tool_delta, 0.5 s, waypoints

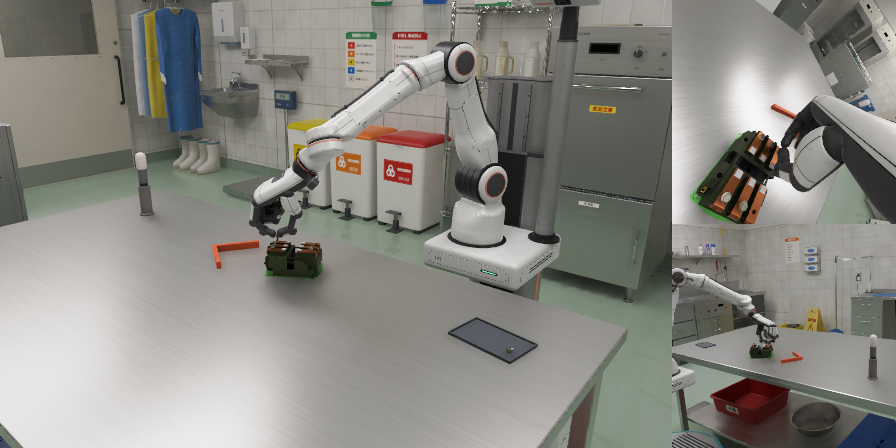R -157 516 1398, 2 98 20, -99 0 12, 0, tips 24 55 155, 26 78 157, 9 61 101, -14 58 90, -30 56 81. Base. Camera 598, 0 33 95, 100 1 0

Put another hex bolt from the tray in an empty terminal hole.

R501500504t500501499i500499499m500500500r500500501l500500500 B500500500
